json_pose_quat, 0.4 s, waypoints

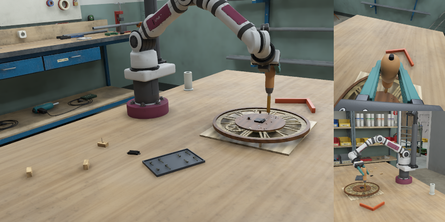R 448 161 187, -23 84 -49, 97 25 -1, 34. Camera 939 -892 428, -65 69 -31, 74 67 -6
{"arm": {"position": [0.448, 0.161, 0.187], "rotation": [0.402, -0.529, -0.682, -0.305], "gripper": 0.034}}

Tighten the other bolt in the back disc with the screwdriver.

{"arm": {"position": [0.449, 0.160, 0.185], "rotation": [0.395, -0.531, -0.687, -0.301], "gripper": 0.001}}
